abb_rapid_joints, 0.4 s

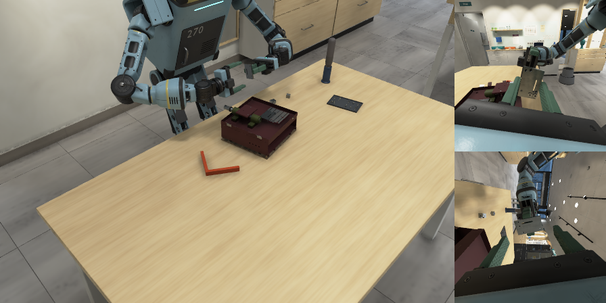R joints 48 48 -50 112 139 -40 -13, 399 -61 982, 2 100 0, -27 1 96, 91. L joints 45 36 -46 110 -57 43 -91, 398 5 978, -2 -100 0, -97 1 -25, 39. Torso joints 457. Base. Camera 1433 -1169 1768, -56 55 -62, 71 71 0
T_ROB_R: MoveAbsJ [48.0,48.3,-50.0,112.0,139.3,-40.0,-12.7], vmax, fine, tool0;
T_ROB_R: g_MoveTo 90.9;
T_ROB_L: MoveAbsJ [45.1,36.0,-45.6,109.8,-57.4,42.9,-90.7], vmax, fine, tool0;
T_ROB_L: g_MoveTo 38.8;
Set_torso [456.8];
Set_base [0.0,0.0,0.0];

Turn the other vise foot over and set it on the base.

T_ROB_R: MoveAbsJ [49.1,45.1,-52.4,111.9,136.4,-37.3,-10.8], vmax, fine, tool0;
T_ROB_R: g_MoveTo 74.4;
T_ROB_L: MoveAbsJ [45.1,36.0,-45.5,109.8,-57.3,42.9,-90.7], vmax, fine, tool0;
T_ROB_L: g_MoveTo 28.8;
Set_base [-0.1,-0.2,0.0];
